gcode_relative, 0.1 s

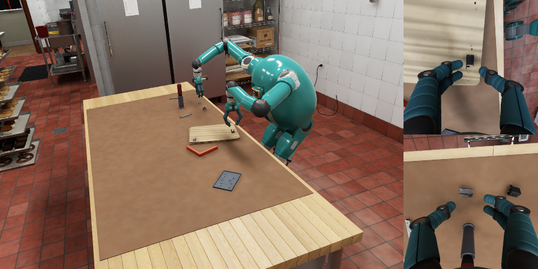R 397 -484 849, 0 0 -100, 0 100 0, 52, tips 0 -37 145, 12 32 146, -12 32 146. L 384 106 837, 0 0 -100, -96 27 0, 29, tips 0 24 145, 12 -22 146, -12 -23 146. Base. Camera 1119 1740 1669, -27 -85 -45, -94 34 -7

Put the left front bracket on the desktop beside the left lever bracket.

T1 G91 G1 X-0.1 Y-3.0 Z-1.3 A0.0 B0.0 C0.0 S27.1
T1 M100 (thumb) 0.0 -2.9 1.1
T1 M100 (index) 0.0 4.8 1.1
T1 M100 (middle) 0.0 4.8 1.1
